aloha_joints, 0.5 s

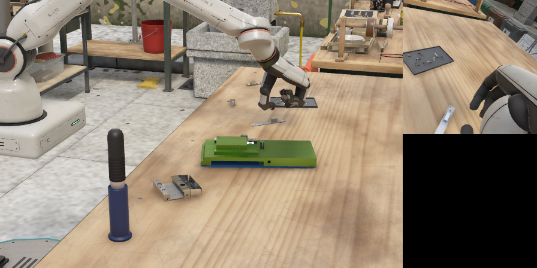R joints -14 45 73 -127 -45 142, 749 307 813, -14 15 -98, 76 65 -1, 17, tips 24 39 155, 24 94 156, 9 61 105, -14 57 94, -30 56 84. Torso joints 412. Base. Camera 1091 -1543 1415, -28 90 -34, 95 30 0
[-0.252, 0.782, 1.280, -2.217, -0.791, 2.484, 0.12, 0.024, 0.039, 0.155, 0.024, 0.094, 0.156, 0.009, 0.061, 0.105, -0.014, 0.057, 0.094, -0.030, 0.056, 0.084, 0.412, 0.000, 0.000, 0.000]

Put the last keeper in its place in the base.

[-0.253, 0.798, 1.276, -2.213, -0.776, 2.471, 0.12, 0.024, 0.040, 0.154, 0.024, 0.093, 0.156, 0.009, 0.062, 0.106, -0.014, 0.057, 0.094, -0.030, 0.055, 0.084, 0.412, 0.000, 0.000, 0.000]
